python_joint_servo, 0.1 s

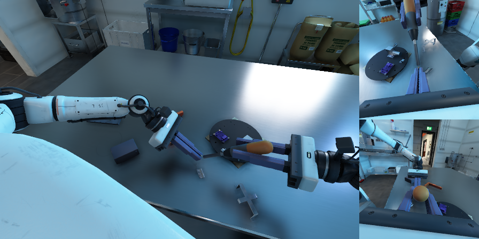R joints 59 39 -79 89 -36 46 95, 440 42 922, -12 96 -26, 99 11 -6, 34. L joints 35 64 -61 104 -66 44 -71, 420 153 809, 14 -78 -61, -98 -18 0, 3. Torso joints 350. Base. Head 33 48. Camera 137 43 1318, 57 37 -74, 54 -84 0
right.servo_j([1.027, 0.677, -1.382, 1.562, -0.629, 0.806, 1.663])
right.gripper.move(0.034)
left.servo_j([0.613, 1.121, -1.060, 1.814, -1.152, 0.764, -1.233])
left.gripper.move(0.003)
torso.move(0.350)
base.move(0.000, 0.000, 0.000)
head.move(0.571, 0.829)

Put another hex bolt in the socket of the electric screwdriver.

right.servo_j([1.019, 0.668, -1.384, 1.556, -0.631, 0.798, 1.655])
right.gripper.move(0.000)
left.gripper.move(0.006)
head.move(0.569, 0.829)
